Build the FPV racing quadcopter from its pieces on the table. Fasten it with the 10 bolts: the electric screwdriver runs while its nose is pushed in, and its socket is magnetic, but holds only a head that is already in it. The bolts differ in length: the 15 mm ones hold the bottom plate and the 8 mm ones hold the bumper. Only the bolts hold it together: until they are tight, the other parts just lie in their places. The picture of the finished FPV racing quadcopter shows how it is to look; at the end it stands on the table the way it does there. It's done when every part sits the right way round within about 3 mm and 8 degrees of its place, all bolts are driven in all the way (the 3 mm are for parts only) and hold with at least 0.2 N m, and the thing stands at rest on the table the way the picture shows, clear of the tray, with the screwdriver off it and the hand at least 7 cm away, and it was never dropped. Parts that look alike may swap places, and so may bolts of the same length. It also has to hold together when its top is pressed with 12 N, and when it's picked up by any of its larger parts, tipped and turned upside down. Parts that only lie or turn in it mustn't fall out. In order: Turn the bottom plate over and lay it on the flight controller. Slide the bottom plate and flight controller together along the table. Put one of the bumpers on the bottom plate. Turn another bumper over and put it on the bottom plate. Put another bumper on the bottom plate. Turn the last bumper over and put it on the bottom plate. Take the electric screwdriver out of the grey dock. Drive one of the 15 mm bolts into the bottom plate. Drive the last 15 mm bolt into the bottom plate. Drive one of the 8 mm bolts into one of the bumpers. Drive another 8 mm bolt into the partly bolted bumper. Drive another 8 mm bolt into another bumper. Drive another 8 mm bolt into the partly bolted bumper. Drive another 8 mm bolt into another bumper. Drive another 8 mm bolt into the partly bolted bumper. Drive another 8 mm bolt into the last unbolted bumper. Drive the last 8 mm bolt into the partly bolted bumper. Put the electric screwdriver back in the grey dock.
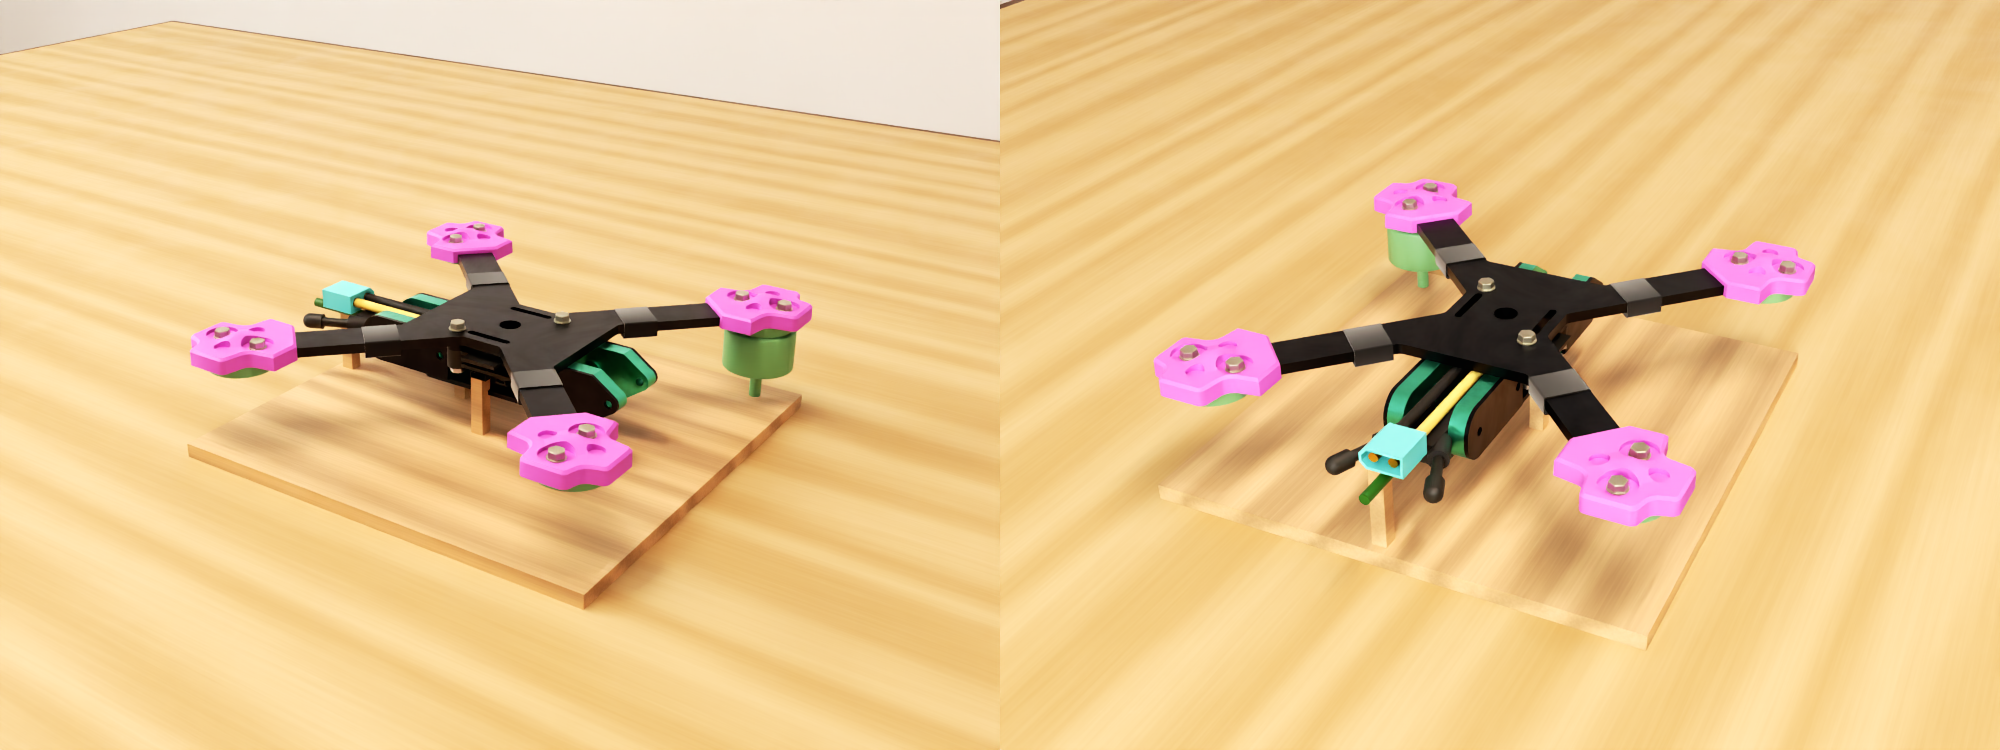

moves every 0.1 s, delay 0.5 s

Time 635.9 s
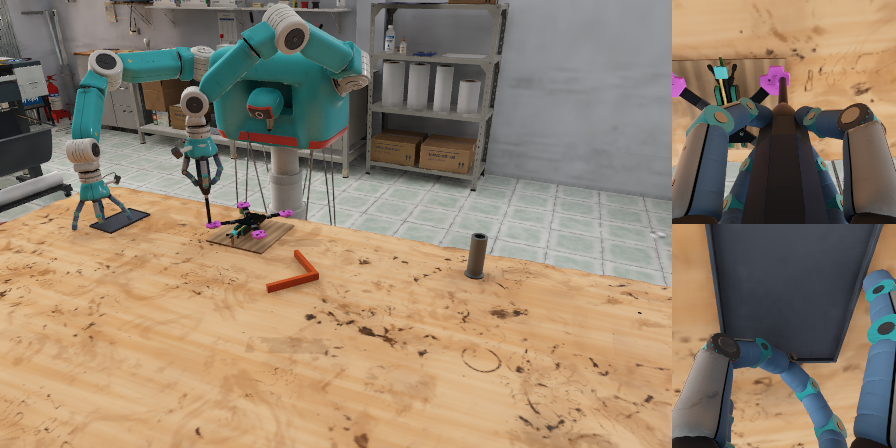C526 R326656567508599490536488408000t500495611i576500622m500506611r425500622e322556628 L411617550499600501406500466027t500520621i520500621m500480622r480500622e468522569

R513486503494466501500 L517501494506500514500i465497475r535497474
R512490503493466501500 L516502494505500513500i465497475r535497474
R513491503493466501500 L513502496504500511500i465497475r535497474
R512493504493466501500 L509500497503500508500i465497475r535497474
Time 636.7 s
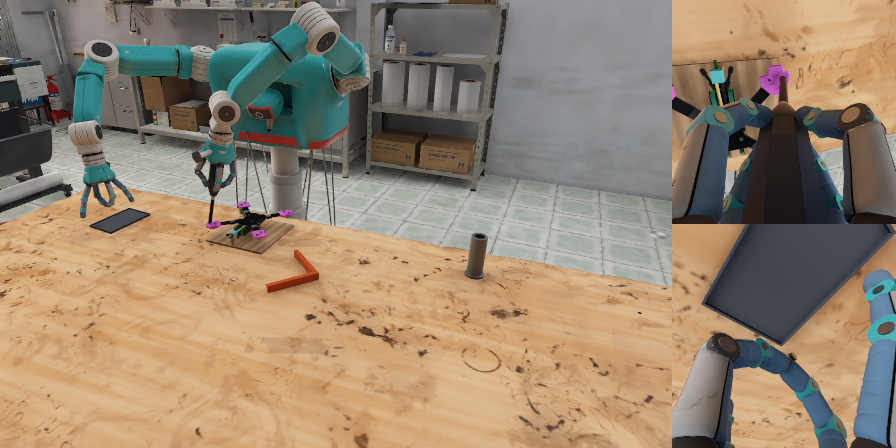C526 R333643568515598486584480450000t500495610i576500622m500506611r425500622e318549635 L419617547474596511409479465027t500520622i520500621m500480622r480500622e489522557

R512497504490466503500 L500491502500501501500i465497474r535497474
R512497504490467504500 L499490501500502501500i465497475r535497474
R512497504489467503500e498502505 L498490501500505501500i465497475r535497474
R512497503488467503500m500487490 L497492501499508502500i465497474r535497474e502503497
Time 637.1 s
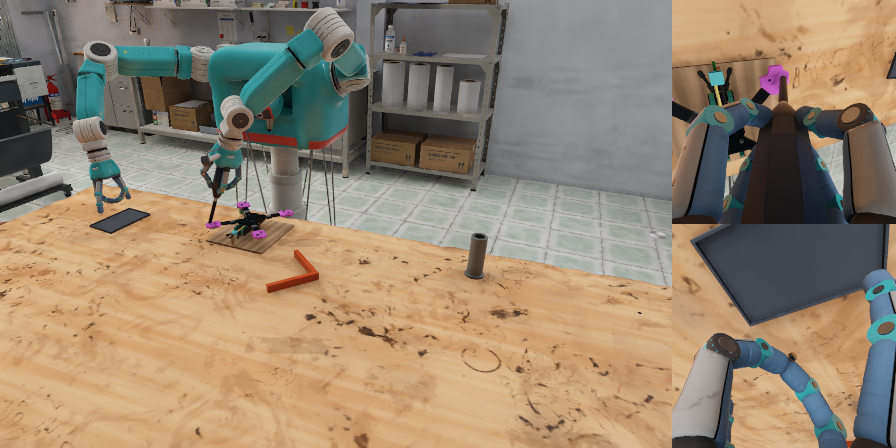C526 R338641569520597484598480500000t500495610i575500622m500506611r425500622e316550639 L421618546467593515411474464027t500520622i520500622m500480622r480500622e495524554

R512497503488467504500e497505505 L495494501499511503500i465497474r535497474
R512497503487467504500 L493494500499513505500i465497474r535497474
R512500506488467504500 L495498501500513505500i465497475r535497474
R512497503487467505500 L493495499499513505500i465497475r535497474
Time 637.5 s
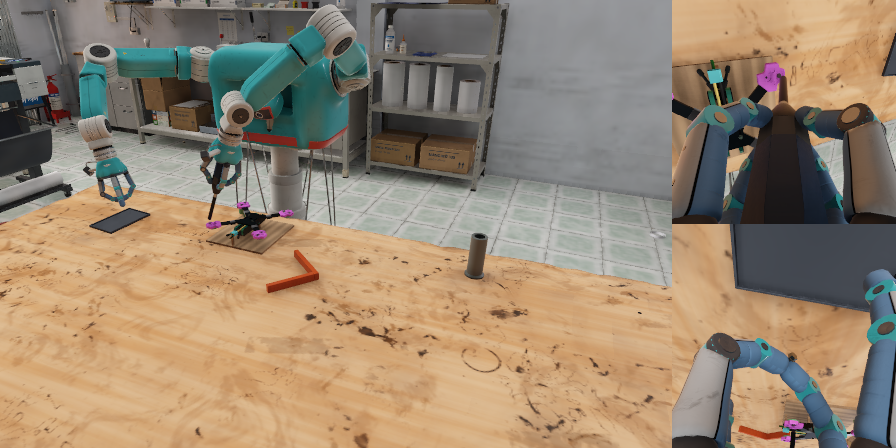C526 R344640571525595481582489556000t500495610i575500622m500506611r425500622e314552642 L421614546466593515410473466027t500520622i520500622m500480622r480500622e497523554

R513498504486468505500 L494496501499514505500i465497475r535497474
R512498504486468505500 L494496502499514506500i465497474r535497474
R512499504486468505500 L494496501499513506500i465497474r535497474e500510496
R512499503485468505500 L494496500499513506500i465497475r535497474
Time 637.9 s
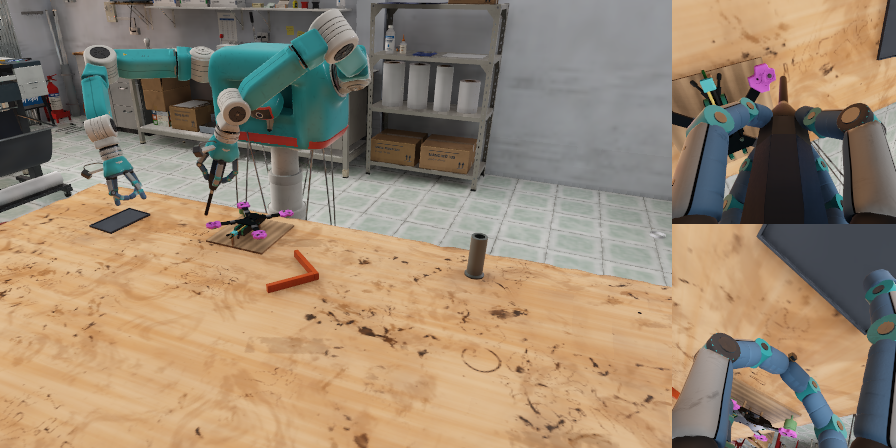C526 R349640572530593478551504586000t500495610i575500622m500506611r425500622e313554644 L419613546465592519407469479027t500520622i520500621m500480622r480500622e498527553

R512500504484469505500 L493496500498513506500i465497475r535497474
R512500504484469506500 L493497501498513506500i465497475r535497474
R512499504484469506500 L493496501498513507500i465497474r535497474
R513499504484469506500 L494497501499513507500i465497475r535497474
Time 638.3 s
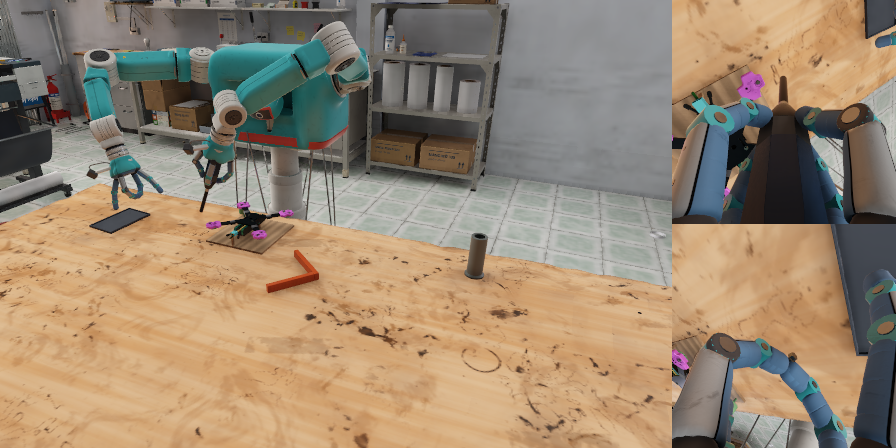C526 R354639573536590475499527596000t500495610i575500622m500506611r425500622e312558647 L416612546462589526408460501027t500520622i520500621m500480622r480500622e499533550

R512499503483470507500 L493497501499512507500i465497475r535497474
R512500503482470507500e500505501 L493497501498512507500i465497475r535497474
R512499503482470507500 L493497501498512507500i465497475r535497474
R513499504482470507500 L493496501498512508500i465497475r535497474
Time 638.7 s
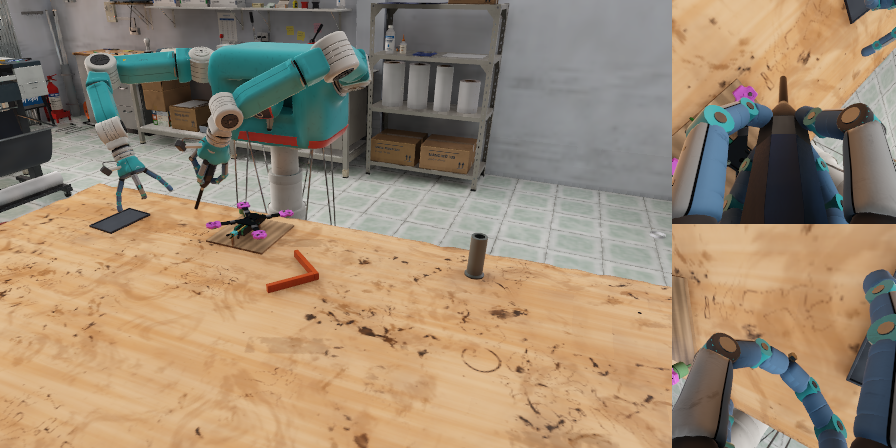C526 R359639574540587473454545576000t500495610i575500622m500506611r425500622e311561649 L413611546460586532414452520027t500520622i520500622m500480622r480500622e498539548

R513499504482471507500 L493497501498512508500i465497475r535497474
R512499504481471507500 L493497501498512508500i465497475r535497474
R512499504481471508500 L493497502498512508500i465497475r535497474
R513499504480472508500 L493497502498512508500i465497475r535497474
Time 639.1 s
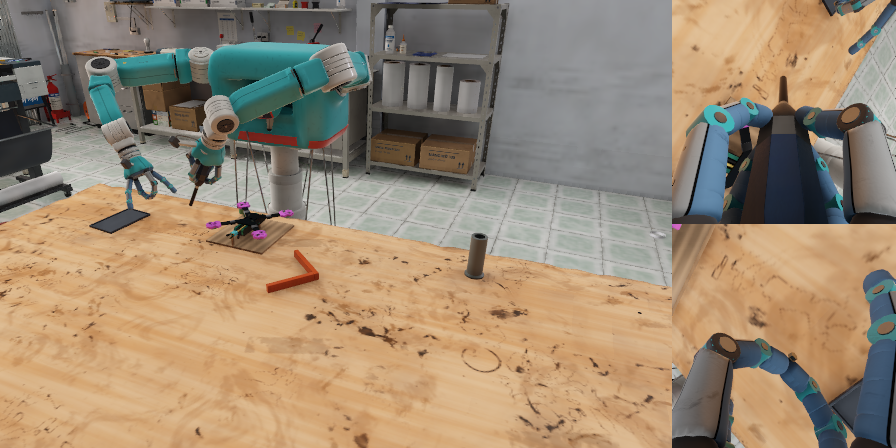C526 R365640575545584470423553535000t500495610i575500622m500506611r425500622e311563650 L410611546458582538425445536027t500520622i520500622m500480622r480500622e497544548

R513498504480472508500 L493498501498512509500i465497475r535497474
R512498505480472508500 L493498501498511509500i465497475r535497474
R512497504479473508500e500504501 L493498501497511509500i465497475r535497474
R512498503480475508500 L493497501497511509500i465497475r535497474
